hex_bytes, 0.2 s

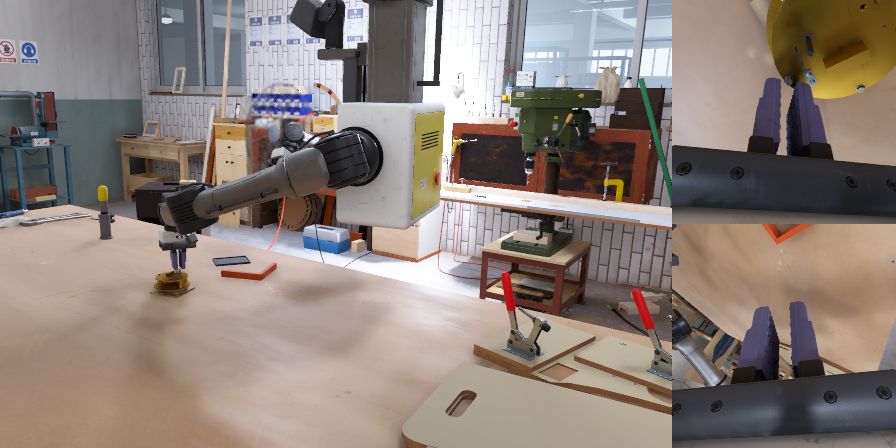R -178 292 1917, -17 80 -57, 62 54 57, 14. L -448 491 1628, 0 100 0, -89 0 -45, 10. Base. Camera 557, 0 22 98, 100 -1 0

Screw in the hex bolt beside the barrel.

800800800800800800DB280A8528067FF8052CBE4F800800800
